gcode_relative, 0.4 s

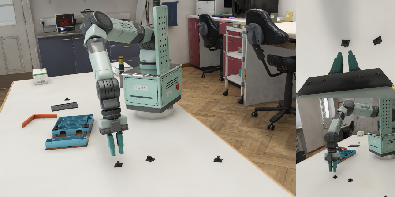R -143 548 823, -15 13 -98, -65 -76 0, 20. Camera -783 1411 1347, 48 -83 -30, -87 -48 -6

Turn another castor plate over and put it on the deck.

G91 G1 X-3.3 Y3.4 Z-0.3 A-4.7 B-5.6 C-14.1 S19.6
